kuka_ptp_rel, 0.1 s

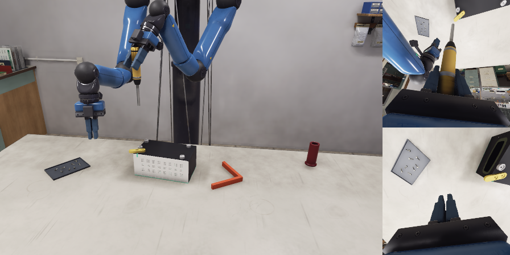R joints 5 27 81 3 -101 -19, 619 -248 176, 14 4 -99, -26 97 0, 8. L joints -36 31 116 -1 -108 1, 539 -112 420, 51 -36 -78, 57 82 0, 34. Torso joints 735. Base. Camera 1505 206 609, -91 -10 -39, -11 99 1

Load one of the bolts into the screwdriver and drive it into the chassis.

R: PTP_REL {A1 -0.13, A2 0.01, A3 0.03, A4 -0.08, A5 -0.03, A6 0.11}
R: GRIP(9.2)
L: PTP_REL {A1 0.16, A2 -0.08, A3 0.15, A4 0.15, A5 -0.04, A6 -0.04}
L: GRIP(24.3)
SET_base({forward -0.5, left -22.9, turn_left -0.01})
